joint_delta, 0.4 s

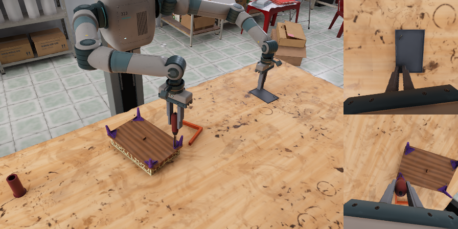R joints 90 22 -91 67 -89 89 -65, 741 -151 957, -1 1 -100, -94 -34 0, 35. L joints 61 68 -77 79 -98 74 19, 567 600 779, 0 0 -100, 15 -99 0, 12. Torso joints 703. Base. Camera 1458 -644 1684, -66 44 -62, 55 83 0

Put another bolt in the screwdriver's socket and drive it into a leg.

R498500497501495497503465 L501497500507496502511500 B500500500
